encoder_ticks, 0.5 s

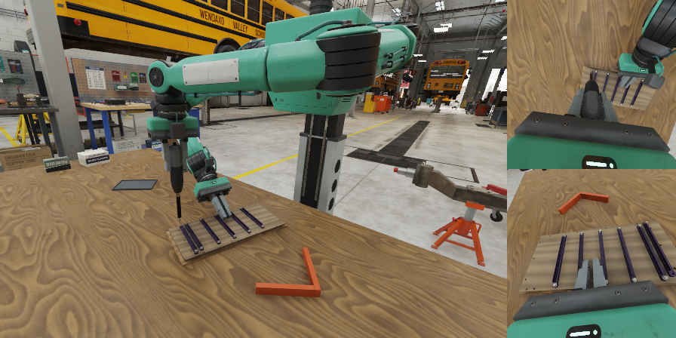R joints 49 43 -98 103 -101 10 -33, 459 -40 790, 18 80 -57, 98 -21 0, 7. L joints 79 4 -91 79 -101 85 -31, 581 -98 965, 1 0 -100, -96 28 -1, 30. Torso joints 724. Base. Camera 887 406 1155, -74 -59 -33, -64 77 4
2609,2542,928,3217,901,2167,1669,7,2946,2091,1007,2941,903,3019,1694,30,724,0,0,2048

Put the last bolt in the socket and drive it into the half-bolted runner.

2609,2542,928,3217,899,2169,1671,9,2947,2091,1008,2942,904,3020,1694,20,724,0,0,2048
